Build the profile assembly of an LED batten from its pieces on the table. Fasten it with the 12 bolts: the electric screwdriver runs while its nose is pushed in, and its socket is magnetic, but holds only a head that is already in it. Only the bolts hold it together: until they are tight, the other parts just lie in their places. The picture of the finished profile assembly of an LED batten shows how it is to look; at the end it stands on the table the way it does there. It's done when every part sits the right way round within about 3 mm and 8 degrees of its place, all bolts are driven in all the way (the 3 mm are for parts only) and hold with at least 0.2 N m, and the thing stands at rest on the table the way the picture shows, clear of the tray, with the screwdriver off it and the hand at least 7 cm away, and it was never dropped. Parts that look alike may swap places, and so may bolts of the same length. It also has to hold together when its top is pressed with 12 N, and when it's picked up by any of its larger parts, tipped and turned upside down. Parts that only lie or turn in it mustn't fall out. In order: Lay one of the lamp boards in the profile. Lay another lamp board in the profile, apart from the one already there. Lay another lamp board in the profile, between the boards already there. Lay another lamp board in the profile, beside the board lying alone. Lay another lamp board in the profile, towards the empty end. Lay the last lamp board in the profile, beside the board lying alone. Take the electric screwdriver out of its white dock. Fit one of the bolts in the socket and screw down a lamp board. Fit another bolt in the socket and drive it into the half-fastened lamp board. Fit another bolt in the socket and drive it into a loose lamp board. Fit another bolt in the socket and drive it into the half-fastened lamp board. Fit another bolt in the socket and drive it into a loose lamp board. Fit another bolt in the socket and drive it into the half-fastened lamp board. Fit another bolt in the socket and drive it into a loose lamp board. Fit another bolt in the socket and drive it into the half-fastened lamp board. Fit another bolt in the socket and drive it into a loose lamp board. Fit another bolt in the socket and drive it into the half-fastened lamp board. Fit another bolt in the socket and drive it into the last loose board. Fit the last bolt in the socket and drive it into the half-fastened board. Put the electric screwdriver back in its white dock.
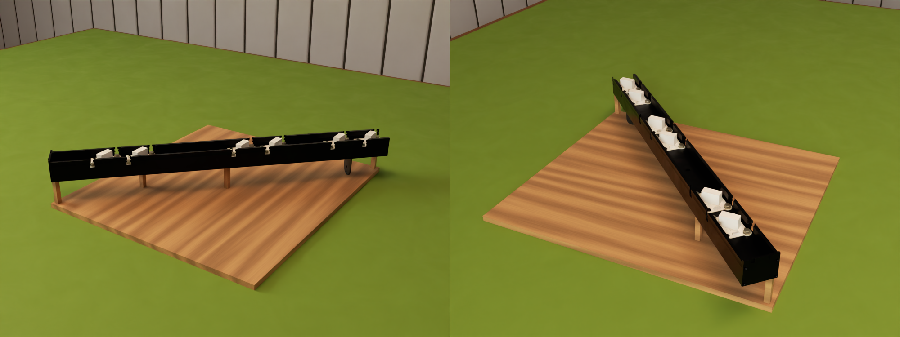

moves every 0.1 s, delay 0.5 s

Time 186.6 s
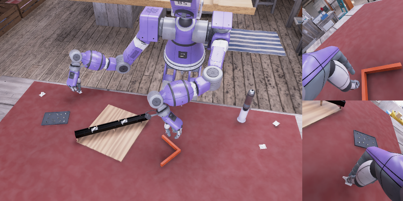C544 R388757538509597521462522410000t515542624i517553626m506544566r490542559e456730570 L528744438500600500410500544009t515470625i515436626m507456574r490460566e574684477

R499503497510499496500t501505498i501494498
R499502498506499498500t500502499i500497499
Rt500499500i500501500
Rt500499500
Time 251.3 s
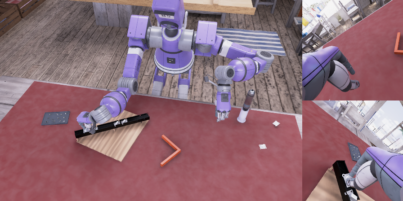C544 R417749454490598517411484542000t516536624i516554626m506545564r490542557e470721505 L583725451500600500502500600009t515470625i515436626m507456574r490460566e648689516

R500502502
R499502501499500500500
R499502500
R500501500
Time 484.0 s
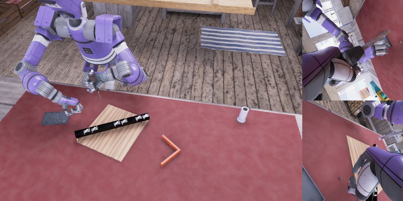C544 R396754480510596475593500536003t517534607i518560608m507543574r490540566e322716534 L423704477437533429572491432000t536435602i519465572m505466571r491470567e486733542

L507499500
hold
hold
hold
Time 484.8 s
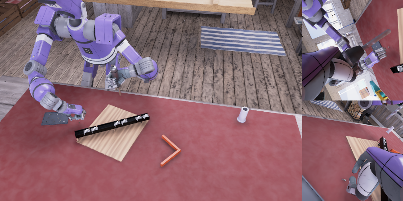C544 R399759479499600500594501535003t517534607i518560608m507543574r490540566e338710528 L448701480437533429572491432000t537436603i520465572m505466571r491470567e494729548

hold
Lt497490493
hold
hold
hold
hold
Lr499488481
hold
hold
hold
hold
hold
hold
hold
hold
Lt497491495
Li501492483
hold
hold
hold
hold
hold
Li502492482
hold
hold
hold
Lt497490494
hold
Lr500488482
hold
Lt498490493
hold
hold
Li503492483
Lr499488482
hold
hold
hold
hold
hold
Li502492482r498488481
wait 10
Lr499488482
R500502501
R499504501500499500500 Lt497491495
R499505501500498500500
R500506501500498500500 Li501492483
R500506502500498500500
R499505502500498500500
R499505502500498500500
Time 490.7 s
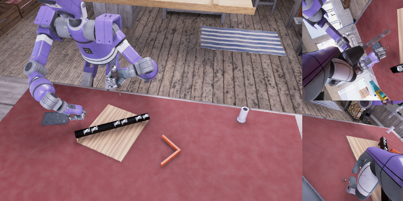C544 R399760479499600500593501536003t517534607i518560608m507543574r490540566e338710528 L448701480437533429572491432000t537435602i520465572m505466571r491470567e494729548

R500505501
R500505501500499500500 Lt497490494
R499505501500498500500
R499505502 Li502492482
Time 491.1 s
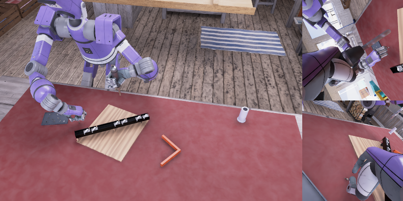C544 R398762479499600500592501539003t517534607i518560608m507543574r490540566e339711528 L448701480437533429572491432000t536436603i519465572m505466571r491470567e494729548

R500506502500499500500
R500506501500499500500 Lt497490493
R500506500
R499505500
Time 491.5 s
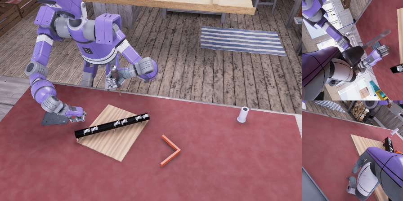C544 R398765480499600500591501541003t517534607i518560608m507543574r490540566e340712528 L448701480437533429572491432000t536436603i519465572m505466571r491470567e494729548

R500505501
R500504501
R500502500
R500502500
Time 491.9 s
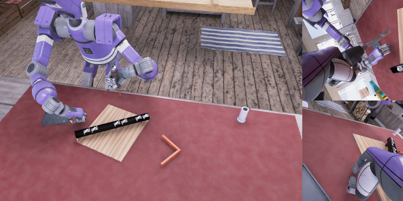C544 R398767480499600500591501542003t517534607i518560608m507543574r490540566e341713529 L448701480437533429572491432000t536435603i519465572m505466571r491470567e494729548

R500502500
R500502500 Li503492482
R499502500
R500500500
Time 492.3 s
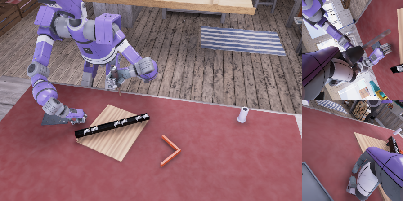C544 R398769481499600500591501542003t517534607i518560608m507543574r490540566e341714529 L448701480437533429572491432000t536435602i519465572m505466571r491470567e494729548

hold
hold
Lt498491494
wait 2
Ri499500501
Rt500502500i500498501
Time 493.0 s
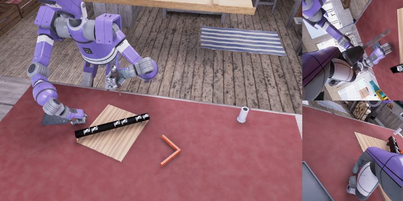C544 R398770481499600500591501542003t517534607i518560608m507543574r490540566e341714529 L448701480437533429572491432000t537435602i520465572m505466571r491470567e494729548

R499500500t500505500i500495501
R499500500i501495500 Lt497491495
Ri501494500
Ri501495500 Li502492483
R500500500t500501500i500496500
Rt500503500
Rt500499499i500499499
Rt501502498i501497498m500500499r500500499
R500499500t501503497i501495497m500500497r500500497
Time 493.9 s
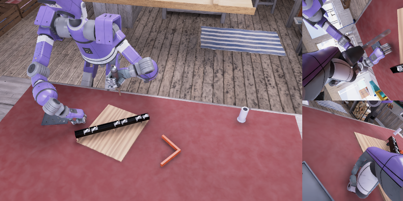C544 R398769481499600500591501542000t517538607i519555608m507543574r490540566e341714529 L448701480437533429572491432000t537435602i520465572m505466571r491470567e494729548

R500496500i501496498
R501493500m500500497r500500497 Lr500488481
R501492500500499500500m500500497r500500497
R501488499m500500497
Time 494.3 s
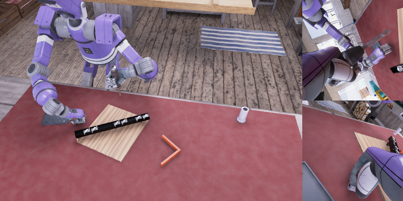C544 R398769481499600500591501542000t517539607i519552609m507543574r490540566e341714529 L448701480437533429572491432000t537435602i520465572m505466571r491470567e494729548

R502484497m500500497r500500497
R502482496m500500497r500501498
R501484496m500500497r500501498 Lr499488481
R501490498m500501498e498491497
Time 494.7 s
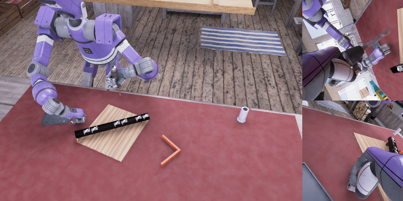C544 R398768481499600500591501542000t518539606i520551608m507543571r490540563e341713529 L448701480437533429572491432000t537435602i520465572m505466571r491470567e494729548

Rr500501499
hold
Rr500501499
Li501492482
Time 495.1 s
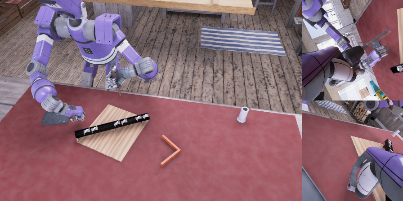C544 R399762479499600500590501543000t518539606i520551608m507543567r490540559e341710527 L448701480437533429572491432000t537435602i520465572m505466571r492470567e494729548

Lt497490494r498488482
R499498500498500499500 L495500500
R499496501495500498500 L484501498499500500500
R498492503490500495500 L470502496498499500500
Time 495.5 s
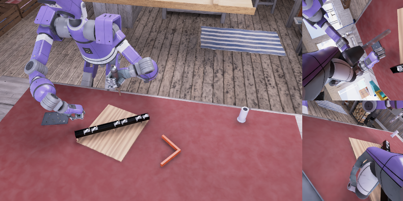C544 R399759479499600500590501543000t518539606i520551608m507544565r490542558e341708527 L448701480437533429572491432000t537435602i520465572m505466571r491470567e494729548

R497487504484500492500 L459504494498499500500
R495484506479501490500 L452504494497499501500i502492482
R494484507477501488500t500504499 L449504494497499501500t497490493
R493486507477500488500 L449504495497499501500
R491489507477500488500 L450504494497499500500
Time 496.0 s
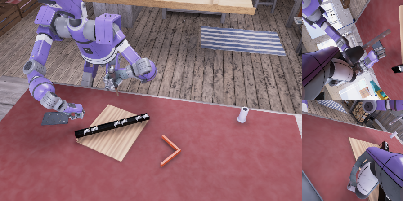C544 R399758479501600495590501543000t518539606i520551608m507544565r490542557e338709527 L443702479437532429573491432000t536435603i519465572m505466571r491470567e493730548

R489492508477500488500i500496497 L450504493497499500500r499488482
R487496509476500489500t500503498 L448505493497499501500e469510487
R486500509476500489500 L449506493497499501500
R485503510476500489500 L451505492497499501500
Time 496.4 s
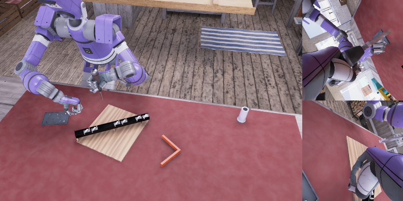C544 R397751480516592463591501541000t518539606i520551608m507544565r490542557e321716535 L422704476438527427574489433000t536435602i519465572m505466571r491470567e486734544

R485505511477500489500 L461503494
R484507511477500489500 L480501498i503492482
R485507509480500491500 L491503501501500500500
R490505506486500494500 L486507503502500501500
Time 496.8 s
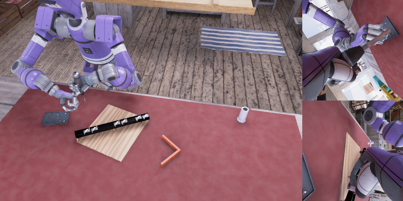C544 R393747483529569433591500541000t518539606i519551608m507544565r490542557e307724550 L399706472439522424575486435000t536435602i519465572m505466571r491470567e474738538

R494504503492501496500 L479511505505500502500r500488482
R497502501 L479513508507500503500
Re498498500 L484512509506500503500
L489509508505500502500t497491495
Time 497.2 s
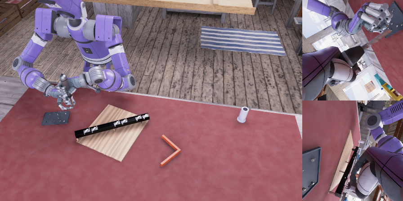C544 R386748487538537415591500541000t518539606i519551608m507544565r490542557e298731568 L386707470439520423576485436000t536435602i520465572m505466571r491470567e464739534

L494505504504500501500
L497502502
Lr499488482
hold
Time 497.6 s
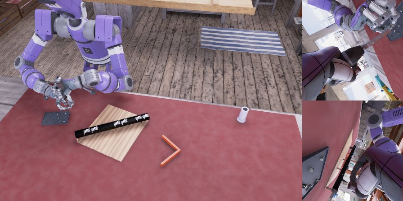C544 R384748488539526411592499540000t518539606i519551608m507544565r490542557e296734576 L377713473438523425576493435000t536435602i520465572m505466571r491470567e460742536

hold
hold
hold
Lt498491494
